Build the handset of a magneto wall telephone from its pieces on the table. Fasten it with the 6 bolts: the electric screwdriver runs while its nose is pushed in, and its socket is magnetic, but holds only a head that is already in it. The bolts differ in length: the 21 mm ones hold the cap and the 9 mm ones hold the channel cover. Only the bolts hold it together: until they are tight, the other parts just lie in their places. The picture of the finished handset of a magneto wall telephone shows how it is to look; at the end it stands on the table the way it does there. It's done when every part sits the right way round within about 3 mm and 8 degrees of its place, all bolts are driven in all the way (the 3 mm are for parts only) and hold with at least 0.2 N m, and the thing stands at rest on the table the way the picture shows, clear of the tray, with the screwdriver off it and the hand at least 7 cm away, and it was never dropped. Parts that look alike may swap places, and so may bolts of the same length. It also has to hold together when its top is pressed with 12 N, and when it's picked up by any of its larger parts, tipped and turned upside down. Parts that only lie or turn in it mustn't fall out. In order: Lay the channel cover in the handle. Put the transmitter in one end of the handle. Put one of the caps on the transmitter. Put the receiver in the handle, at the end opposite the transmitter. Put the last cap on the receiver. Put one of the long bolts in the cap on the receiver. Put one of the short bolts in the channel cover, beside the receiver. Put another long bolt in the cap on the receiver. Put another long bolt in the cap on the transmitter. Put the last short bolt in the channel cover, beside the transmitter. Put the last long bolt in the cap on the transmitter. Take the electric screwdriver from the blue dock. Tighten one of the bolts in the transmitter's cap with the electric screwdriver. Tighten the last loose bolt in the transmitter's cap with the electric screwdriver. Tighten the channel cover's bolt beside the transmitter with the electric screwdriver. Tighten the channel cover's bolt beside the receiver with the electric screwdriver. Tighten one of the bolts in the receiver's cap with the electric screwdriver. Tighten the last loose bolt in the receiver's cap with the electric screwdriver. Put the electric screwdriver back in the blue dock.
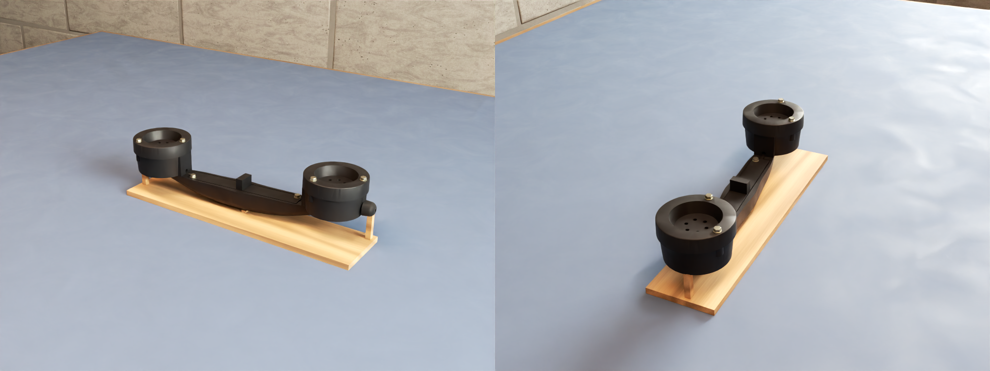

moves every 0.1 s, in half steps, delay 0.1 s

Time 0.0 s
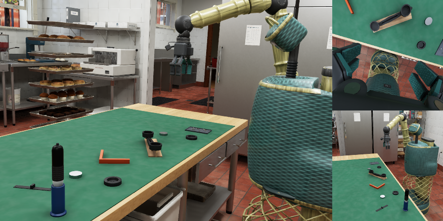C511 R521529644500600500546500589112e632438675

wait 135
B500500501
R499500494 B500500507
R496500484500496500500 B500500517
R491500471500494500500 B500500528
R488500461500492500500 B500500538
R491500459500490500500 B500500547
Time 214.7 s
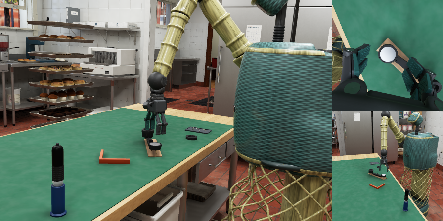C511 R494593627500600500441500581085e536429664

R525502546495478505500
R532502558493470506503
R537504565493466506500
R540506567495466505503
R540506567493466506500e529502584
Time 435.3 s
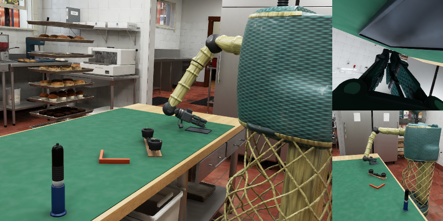C511 R562610753592539509490500599006e574485757

R452472432498492528500e502448495
R446476428495490531500
R442476426494490529500e500456491
R443476423494492529500
R445478422492492530500e498464492
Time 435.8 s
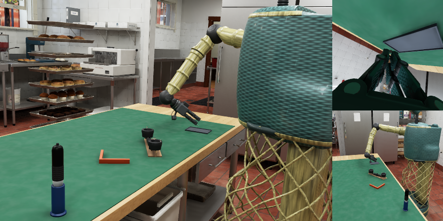C511 R548603734577562515480500598006e573472754

R444476425492490530500
R446482424492490530500e497474490
R446486424491492528500
R447486426490490529500e496482491
R444484425490490529500
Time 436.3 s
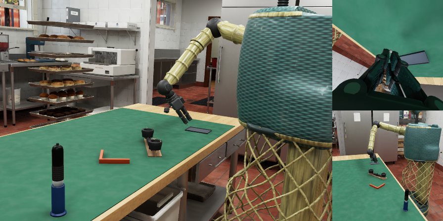C511 R533598713555582517471500596006e571465751

R443486423490490529500e493488490
R444488420488490530500
R445490422488490530500e491494491
R445488422487490528500
R445490422487490528500e486500489
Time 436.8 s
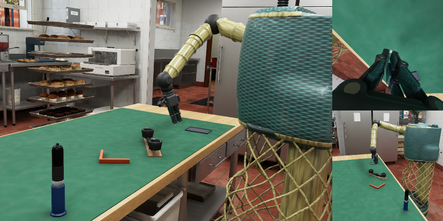C511 R518594692529595512462500592006e568461747

R442494421487490528500
R446498424486490527500e483510488
R452500428486490527500
R462500445490494520500e490512494
R475498466493496512500
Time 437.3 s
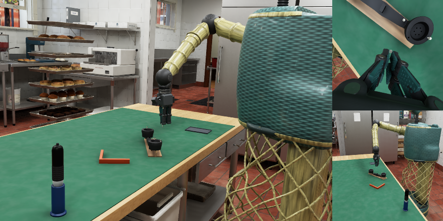C511 R503593671504600502453500588006e563463743

R488500484495498507500
hold
hold
hold
R499500498
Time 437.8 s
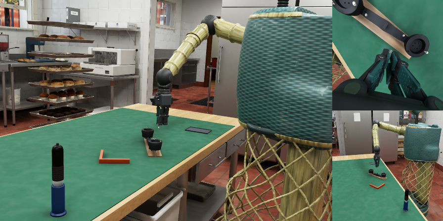C511 R501593668500600499452500588006e563464743

hold
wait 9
R500500500
R498500505
R494502512
R488504521
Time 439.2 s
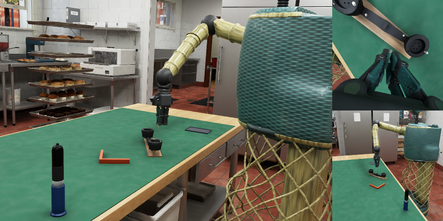C511 R501593669500600499452500588006e563464744

R483508528
R477510531e504514509
R477510531
R481510529503500501500
R484512523e501512506
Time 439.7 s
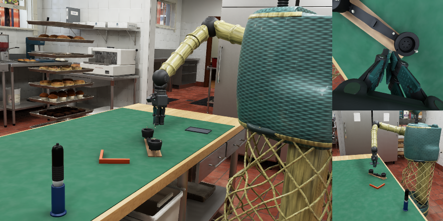C511 R495595677500600499452501588006e564467745

R491510513
R495506507500500500500
hold
R500500500
hold
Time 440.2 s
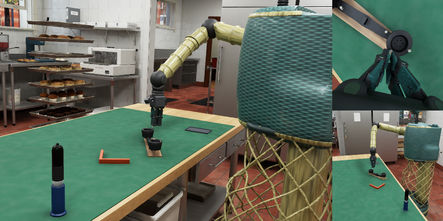C511 R493597680500600500452500588006e564469746

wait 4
R499502498
R501504497
R502506499
R500504500
R500504500
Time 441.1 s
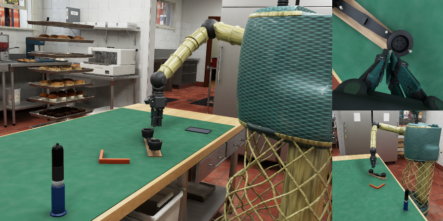C511 R494598679500600500452500588006e564469746

hold
R499502498
R499504498
hold
R500502500
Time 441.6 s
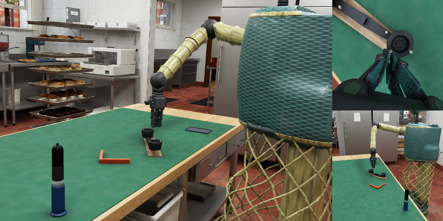C511 R493599679500600500452500588006e563470746

R500500500
hold
hold
hold
hold
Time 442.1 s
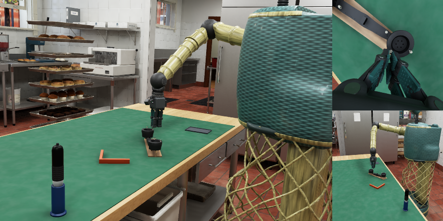C511 R493599679500600500452500588006e563469746

hold
hold
R499500498
R496500497
hold
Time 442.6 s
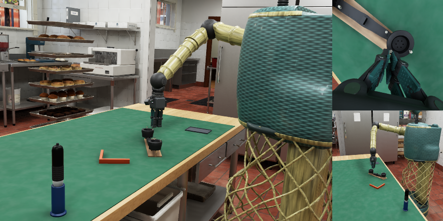C511 R493599679500600500452500588006e563469746

R497502499
R500502500498500501500
R502502499496500506500
R502504499494500510500
R503504501493500512500
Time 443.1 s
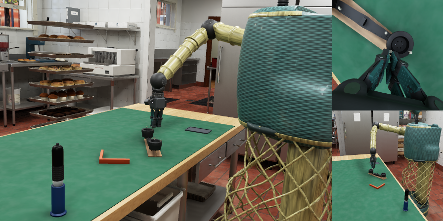C511 R493599679497600499452500588006e565470748

R503506501493500512500
R504506500493500512500
R503504501494500512500
R502502499497500508500
R502502499
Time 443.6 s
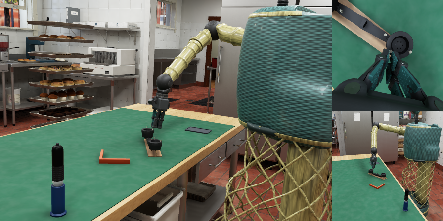C511 R494601680486599492452500588006e570471752

R499502498498498501500
R499502498
hold
R499500498500500500500
hold
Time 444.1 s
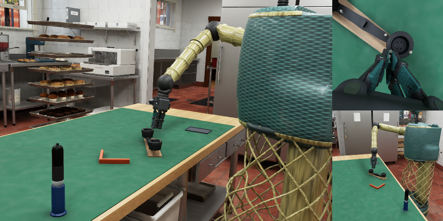C511 R494601680485598492452500588006e570471752

hold
R499500498500500500514
R499500498500500500508
R500500500
hold
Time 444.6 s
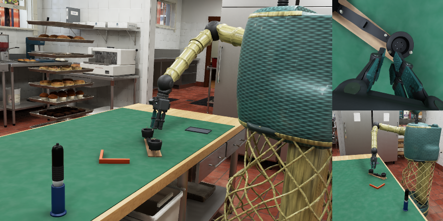C511 R494601680485599492452500588013e570471752

hold
R500498500
R500492500500500500505
R500484500e509494505
R502474499500500500513
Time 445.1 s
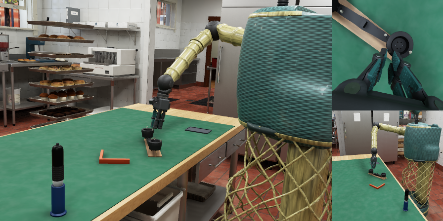C511 R494600680485598492452500588019e571470752

R501468497
R498464496500500500505
R499470498e508486503
R500480500
R500492500
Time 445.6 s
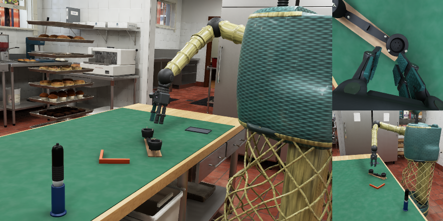C511 R494592680485598492452500588040e573465753

hold
hold
hold
hold
hold
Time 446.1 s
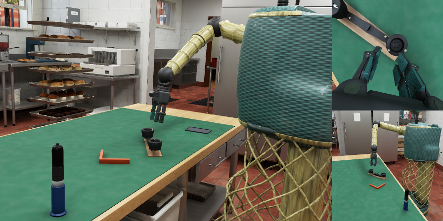C511 R494591680485598492452500588040e573465753

hold
hold
hold
hold
hold
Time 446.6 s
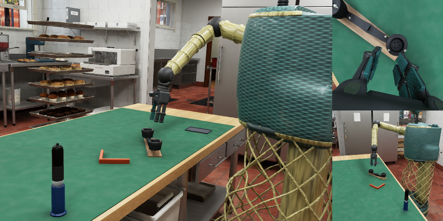C511 R494591680485598492452500588040e573465753

hold
hold
hold
hold
hold
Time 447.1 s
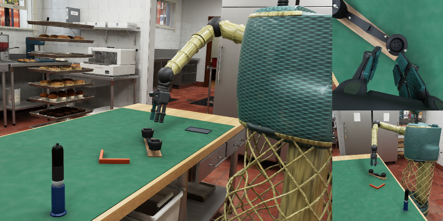C511 R494591680485598492452500588040e573465753

hold
hold
hold
hold
hold
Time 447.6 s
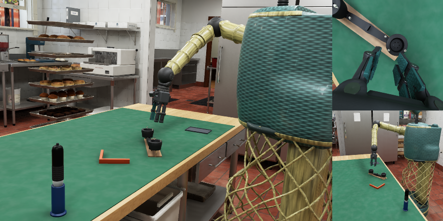C511 R494591680485598492452500588040e573465753

hold
hold
hold
hold
hold
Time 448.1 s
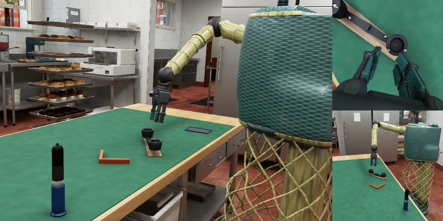C511 R494591680485598492452500588040e573465753

hold
hold
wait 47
R498500496 B500500505
R493500486500498500500 B500500515
R484500470500494500500 B500500526
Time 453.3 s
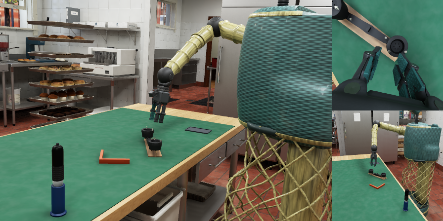C511 R492591676485598491450500587040e569465751

R477500460500492500500e470506476 B500500536
R477500456500490500500 B500500545
R481500456500490500500e470508473 B500500554
R486498458502492499500 B500500561
R488500460502494499500 B500500568
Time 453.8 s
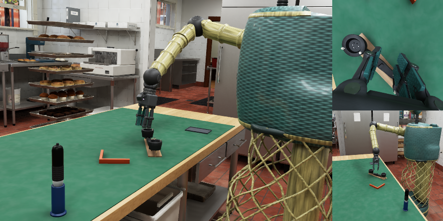C511 R476591638488599488429500570040e535467729

R489498464500494500500e482508478 B500500573
R494500471500494500500 B500500576
R499500478 B500500578
R501500484500498502500 B500500579
B500500578
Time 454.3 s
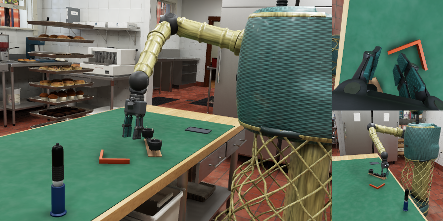C511 R471591584493599485410500543040e498468691

B500500575
R501498508 B500500571
R497498516498502500500 B500500565
R495500521498504500500e503504525 B500500559
R493500527500506500500 B500500552
